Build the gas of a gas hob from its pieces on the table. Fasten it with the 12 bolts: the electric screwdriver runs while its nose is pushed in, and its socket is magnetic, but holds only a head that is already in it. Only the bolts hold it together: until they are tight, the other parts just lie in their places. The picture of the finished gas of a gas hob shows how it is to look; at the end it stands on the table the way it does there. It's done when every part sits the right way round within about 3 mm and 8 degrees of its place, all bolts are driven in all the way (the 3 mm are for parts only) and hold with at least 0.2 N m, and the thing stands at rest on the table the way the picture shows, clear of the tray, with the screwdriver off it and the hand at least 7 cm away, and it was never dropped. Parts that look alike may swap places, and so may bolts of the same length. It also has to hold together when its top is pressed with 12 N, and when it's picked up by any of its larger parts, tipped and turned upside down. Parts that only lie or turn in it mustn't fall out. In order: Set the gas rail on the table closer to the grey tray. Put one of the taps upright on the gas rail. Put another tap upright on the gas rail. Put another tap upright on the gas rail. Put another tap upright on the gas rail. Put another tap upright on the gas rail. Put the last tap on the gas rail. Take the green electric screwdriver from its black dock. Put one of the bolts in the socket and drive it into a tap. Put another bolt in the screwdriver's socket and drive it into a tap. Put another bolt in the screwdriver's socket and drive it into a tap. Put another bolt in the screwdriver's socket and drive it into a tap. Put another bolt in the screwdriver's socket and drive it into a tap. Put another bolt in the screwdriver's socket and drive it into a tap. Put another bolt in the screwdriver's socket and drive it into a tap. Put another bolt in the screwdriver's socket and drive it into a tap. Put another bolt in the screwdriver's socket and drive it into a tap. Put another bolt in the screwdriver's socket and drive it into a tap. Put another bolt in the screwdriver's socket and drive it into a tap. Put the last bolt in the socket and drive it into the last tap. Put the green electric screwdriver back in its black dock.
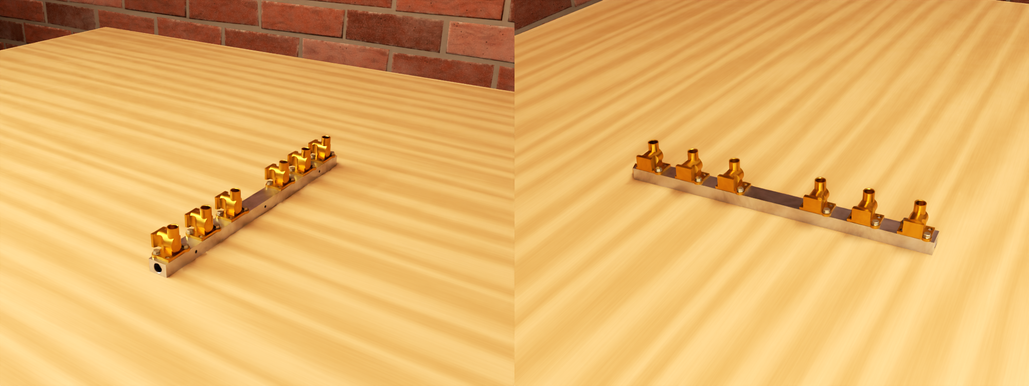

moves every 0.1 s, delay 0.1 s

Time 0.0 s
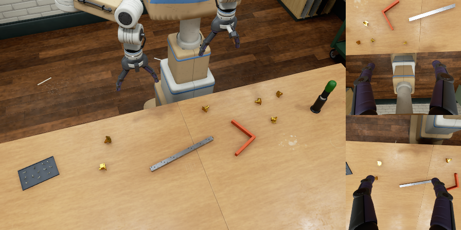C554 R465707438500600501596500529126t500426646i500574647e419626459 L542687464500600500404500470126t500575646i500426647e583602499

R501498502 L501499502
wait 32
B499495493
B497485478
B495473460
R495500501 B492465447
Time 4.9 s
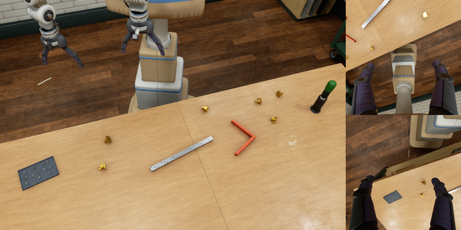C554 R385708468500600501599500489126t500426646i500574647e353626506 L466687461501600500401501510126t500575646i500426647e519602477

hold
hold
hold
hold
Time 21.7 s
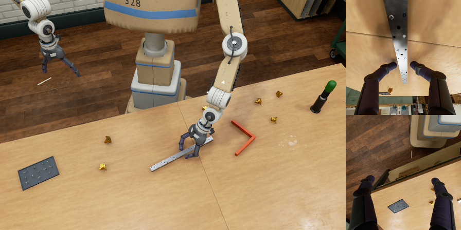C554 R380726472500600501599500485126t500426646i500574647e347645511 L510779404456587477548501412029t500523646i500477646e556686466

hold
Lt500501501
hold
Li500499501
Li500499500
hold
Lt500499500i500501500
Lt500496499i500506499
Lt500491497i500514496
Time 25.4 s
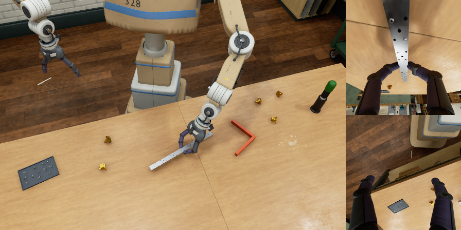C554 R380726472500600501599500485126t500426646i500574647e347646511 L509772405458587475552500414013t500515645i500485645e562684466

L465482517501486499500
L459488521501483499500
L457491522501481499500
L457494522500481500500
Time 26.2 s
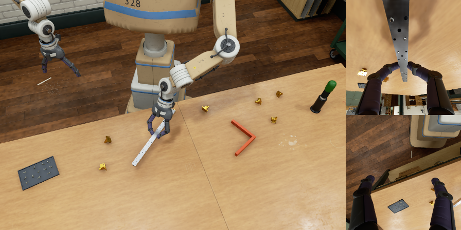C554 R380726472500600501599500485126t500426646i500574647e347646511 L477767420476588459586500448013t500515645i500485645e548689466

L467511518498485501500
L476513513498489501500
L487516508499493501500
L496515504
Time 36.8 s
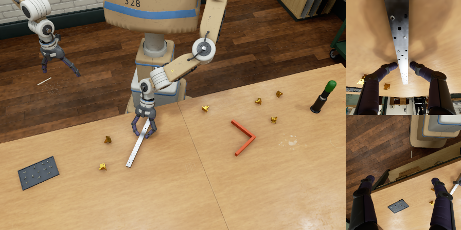C554 R380726472500600501599500485126t500426646i500574647e347646511 L464779426483587454594500467030t500524645i500478645e529697473

Lt500509501i500489501
Lt500505501i500493501
L501498501t500497500i500505500
L501494501t500488498i500517496
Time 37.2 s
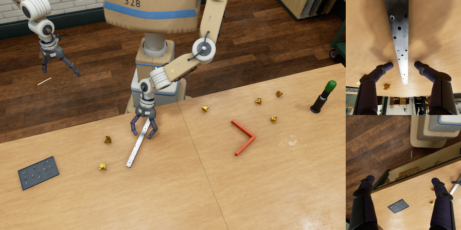C554 R380726472500600501599500485126t500426646i500574647e347646511 L464779426483587454594500467047t500533645i500469646e529697473

L502487501500499500500t500481495i500528491
L503477503500498501500t500482495i500526491e505492494
L506471504500495503500t500506503i500489504
L512470503500489507500t500512504
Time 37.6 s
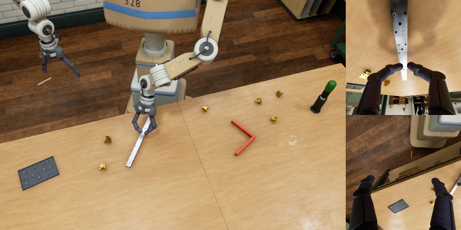C554 R380726472500600501599500485126t500426646i500574647e347646511 L464773427483587453595501469003t500515641i500495638e530696472

L518475501500482511500t500513504
L522480498500477515500
L525485497500473519500t500504500i500494500
L527487496500471521500
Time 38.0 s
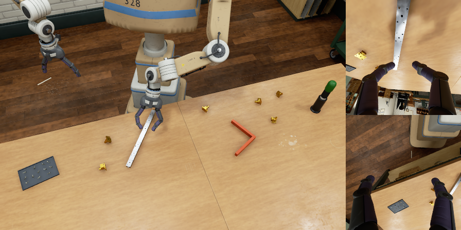C554 R380726472500600501599500485126t500426646i500574647e347646511 L471763426481584449598518494039t500528646i500473647e540698471

L527488495501471521500t500509500i500491500
L526488495501472521500t500510500i500490500
L526488495501473521500i500491500
L526488496501474522500t500508500i500491500
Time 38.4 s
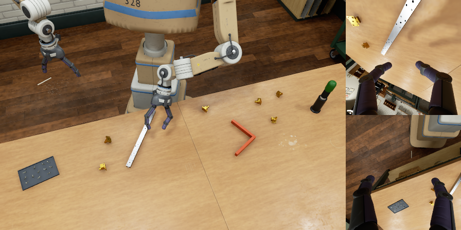C554 R380726472500600501599500485126t500426646i500574647e347646511 L482759424479579442583545532057t500538646i500464647e554704476

L526488496501474523500e531503513
L527487496500474523500
L526487495501475523500t500501500
L526488496501476524500
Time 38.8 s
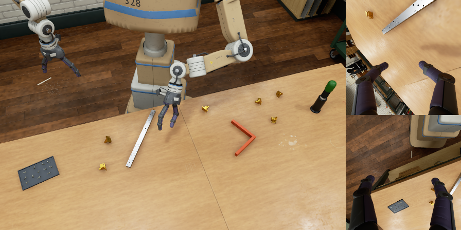C554 R380726472500600501599500485126t500426646i500574647e347646511 L493754422477573436548566558069t500544646i500457647e566706482

L526488496501476525500
L526488496501477525500
L526488496502477526500
L525487496502478527500
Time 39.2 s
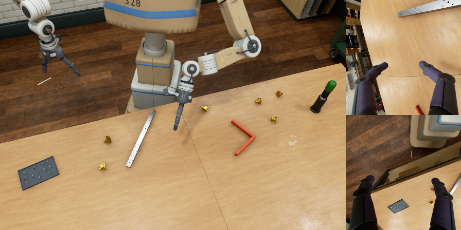C554 R380726472500600501599500485126t500426646i500574647e347646511 L503749419475567430501572569070t500544646i500457647e576708490

L525487495502479527500e517500518
L525488495502479526500
L525488495502479526500
L525488495502480527500
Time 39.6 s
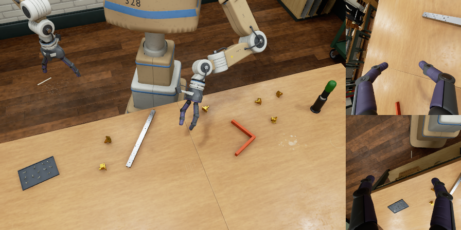C554 R380726472500600501599500485126t500426646i500574647e347646511 L513745417473561425453560565070t500544646i500457647e584708498

L524488496502481528500e513499517
L525488496503481528500
L525487496503482529500
L524488496503483528500
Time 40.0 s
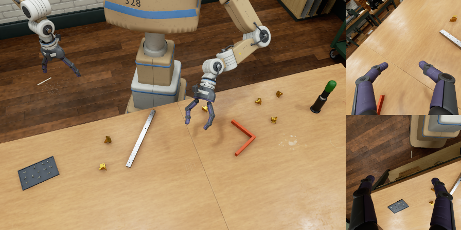C554 R380726472500600501599500485126t500426646i500574647e347646511 L523740414472553420419531549070t500544646i500457647e589708506

L520490497502486524500
L515492498501489518500
L510494499501493511500
L504496500500497505500
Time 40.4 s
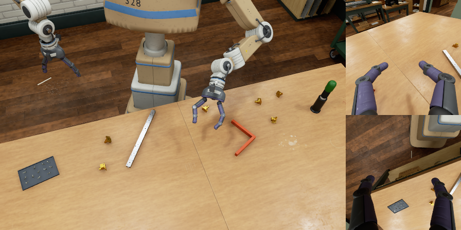C554 R380726472500600501599500485126t500426646i500574647e347646511 L531737413471547417406502534070t500544646i500457647e593707512

hold
hold
hold
hold
B500498503
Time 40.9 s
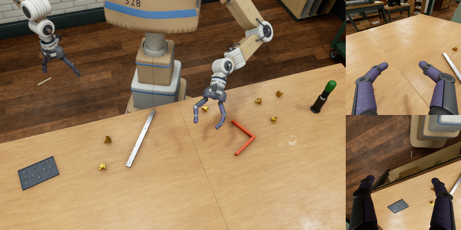C554 R380726472500600501599500485126t500426646i500574647e347646511 L531736413471546416405499532070t500544646i500457647e593707513

B502493513
B504485529
B507477545
B509470557
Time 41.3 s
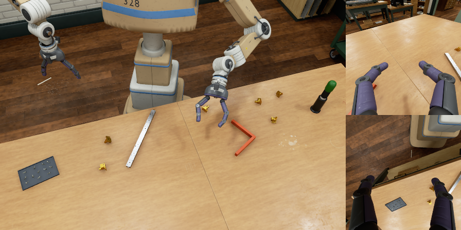C554 R381726466500600501600501490126t500426646i500574647e346646505 L535736416476546415404499527070t500544646i500457647e591707517

B511465567
B511463572
B512461574
B511463570
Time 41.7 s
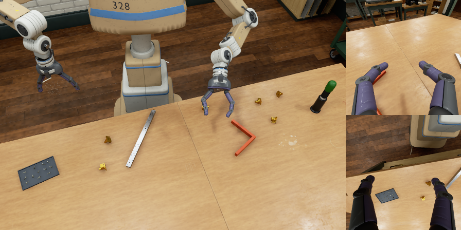C554 R382726447500600501600500509126t500426646i500574647e342646480 L544736426492547412400500508070t500544646i500457647e581707536

B510467564
B508474551
B506480537
B503489520
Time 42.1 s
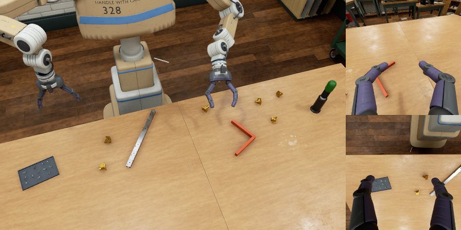C554 R387726430500600501597500526126t500426646i500574647e342646454 L550736437507547412400500492070t500544646i500457647e568707552

hold
hold
hold
hold
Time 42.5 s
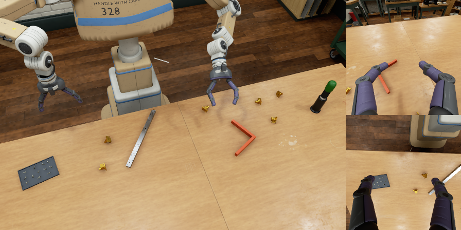C554 R389726428499600500596500528126t500426646i500574647e343646449 L551736439509546412401500489070t500544646i500457647e565707555

hold
R499499501
hold
hold
hold
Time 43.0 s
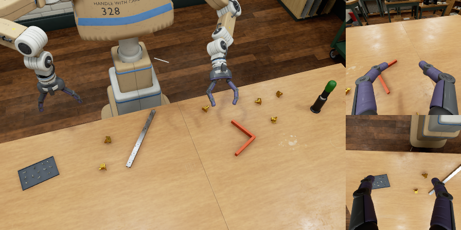C554 R388726428500600501596500528126t500426646i500574647e342646449 L551736438509546412401500489070t500544646i500457647e565707555

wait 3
R501501501500502499500
R504504500500507498500e502498499
R509510499501514495500t500502501i500496501e502497499
R515516498502522492500t500511504i500484505e503497499
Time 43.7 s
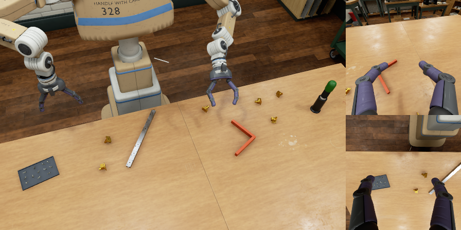C554 R389727428501600501597499524126t500426646i500574647e343646449 L551736438509546412401500489070t500544646i500457647e565707555

R518521497504528491500t500519505i500472506
R521523496505531490500t500528505i500458504e501513498
R522524496506532489500t500526502i500460500 Le501502498
R522525497507532489500t500520499i500469496
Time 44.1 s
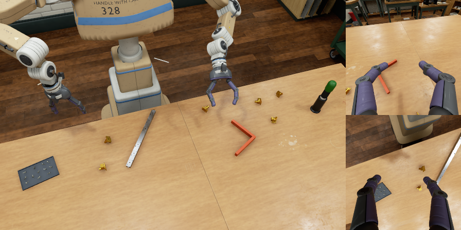C554 R397735426513599503598488488089t500444651i500549652e344647449 L551736438509546412401500489070t500544646i500457647e565707555

R521523497507532489500t500519496i500470488
R521526498509532489500t500498494i500517495
R521525497510531489500t500492495
R521525496512530490500
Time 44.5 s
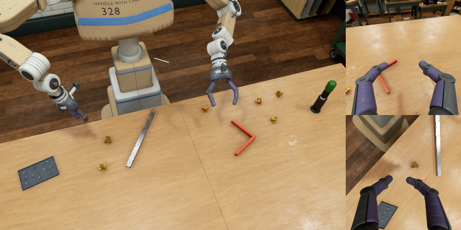C554 R406746425529596505580479444031t500467649i500515645e344656448 L551736438509546412401500489070t500544646i500457647e565707555

R522525496513530490500t500495499
R522525497514530490500i500505500
R522525497515529490500
R521523497515527490500
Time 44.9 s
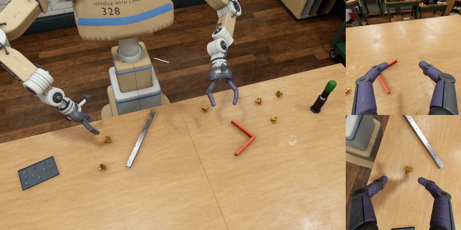C554 R416757423544590507546484413069t500456646i500542646e346668448 L551736438509547412401500489070t500544646i500457647e565707555

R517519498513523492500
R512514499510517494500
R508508500506510496500
hold
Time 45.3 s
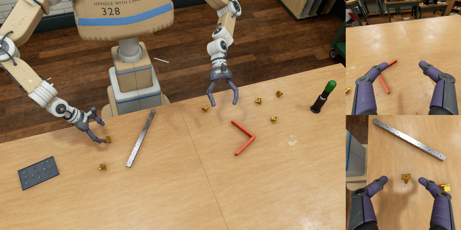C554 R423765421555583507515499401070t500456646i500543646e349677449 L551736438509547412401500489070t500544646i500457647e565707555

hold
hold
hold
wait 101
R499499500498498500500
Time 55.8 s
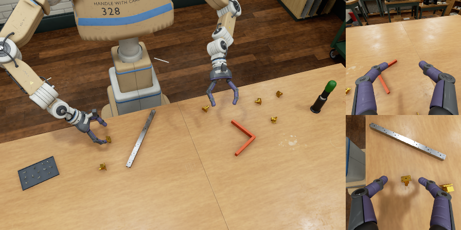C554 R424766421557582507511500401070t500456646i500543646e349679449 L551736438509546412401500489070t500544646i500457647e565707555

R499499500496494499500
R499500500492487497500
R498501500487480496500e504496497
R498501500483474495500
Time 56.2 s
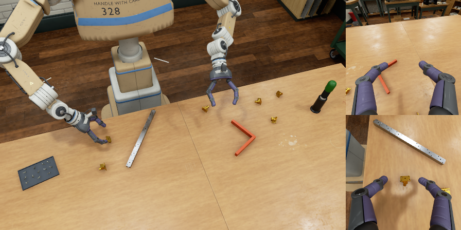C554 R424766421558581508524492403070t500456646i500543646e350679449 L551736438509546412401500489070t500544646i500457647e565707555

R498501500480471494500
R497501499479470494500t500505500i500495500
R497501499479471494500
R498501499479471494500t500512500i500488500
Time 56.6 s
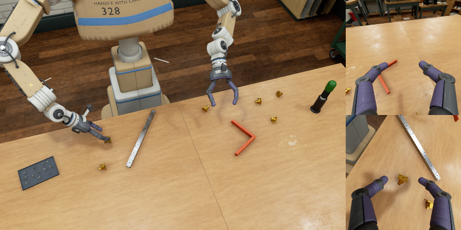C554 R423767420561579510558464426066t500458646i500541646e350677448 L551736438509546412401500489070t500544646i500457647e565707555

R498502500479471493500t500512500i500488500
R497501500479471493500t500512500i500488500
R497501499478471493500t500503499i500495499
R498501499478472493500t500511497i500482495
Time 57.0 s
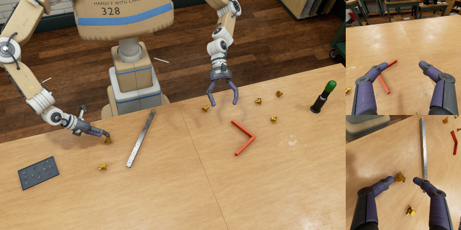C554 R422768420564576512575442469040t500472646i500529647e352677448 L551736438509546412401500489070t500544646i500457647e565707555

R498501499478472492500t500520494i500470489
R497501499478473492500t500522493i500469488
R497501499477473492500t500495503i500509504e508499497
R498501499477473492500
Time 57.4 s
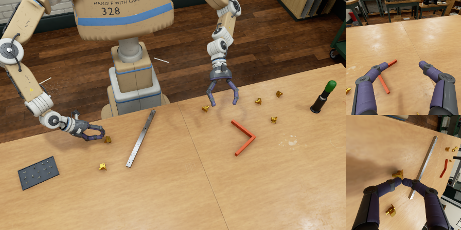C554 R421770419566573514571432520000t500490640i500502638e354677447 L551736438509546412401500489070t500544646i500457647e565707555

R498501499477473492500t500486505
R497502500477474491500e503509501
R497502500476474491500
R497502500476474491500
